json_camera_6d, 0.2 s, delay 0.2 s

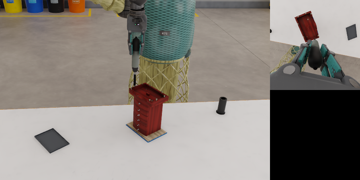R 3 -178 1272, -3 88 48, -100 -1 -5, 30. Base. Camera 854, 3 -87 -49
{"arm": {"position": [0.003, -0.178, 1.272], "rotation": [0.042, 0.480, -0.876, -0.999, -0.010, -0.053], "gripper": 0.030}, "base": [0.000, 0.000, 0.000]}

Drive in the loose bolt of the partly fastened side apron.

{"arm": {"position": [0.004, -0.181, 1.271], "rotation": [0.042, 0.480, -0.876, -0.999, -0.008, -0.052], "gripper": 0.000}, "base": [0.000, 0.000, 0.000]}
